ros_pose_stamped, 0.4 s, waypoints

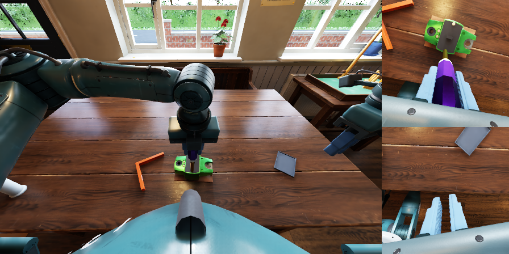R 300 -349 285, 0 1 -100, 28 -96 -1, 14. L 338 -6 230, 13 1 -99, 2 -100 0, 28. Base. Head 0 43. Camera 112 0 533, 73 0 -68, 0 -100 0
right_pose: {position: {x: 0.2999, y: -0.3493, z: 0.2854}, orientation: {x: -0.990, y: -0.139, z: -0.001, w: 0.003}}
right_gripper: {position: 0.0138}
left_pose: {position: {x: 0.3382, y: -0.0058, z: 0.2297}, orientation: {x: -0.998, y: -0.010, z: -0.068, w: 0.002}}
left_gripper: {position: 0.0279}
base: {forward: 0.0000, left: 0.0000, turn_left: 0.000}
head: {pan: -0.001, tilt: 0.752}

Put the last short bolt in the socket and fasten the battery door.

right_pose: {position: {x: 0.2998, y: -0.3493, z: 0.2855}, orientation: {x: -0.990, y: -0.139, z: -0.001, w: 0.003}}
left_pose: {position: {x: 0.3584, y: -0.0053, z: 0.2313}, orientation: {x: -1.000, y: -0.010, z: -0.012, w: -0.001}}
left_gripper: {position: 0.0012}
base: {forward: 0.0000, left: -0.0001, turn_left: 0.000}
